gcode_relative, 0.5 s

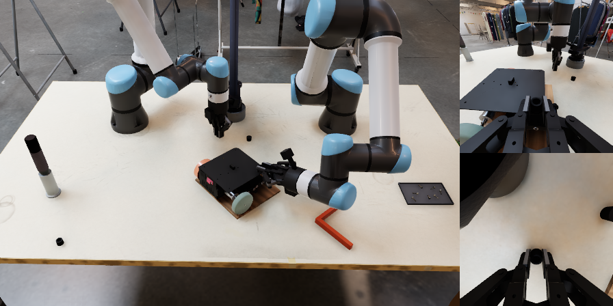R 138 -55 25, 0 0 -100, 71 71 0, 18. L 443 107 111, -67 -68 -28, -71 70 -1, 18. Camera 1334 13 937, -76 -2 -65, -2 100 0

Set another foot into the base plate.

T1 G91 G1 X0.0 Y0.0 Z0.0 A0.0 B0.0 C0.0 S0.0
T2 G91 G1 X0.0 Y0.0 Z0.0 A0.0 B0.0 C0.0 S33.3
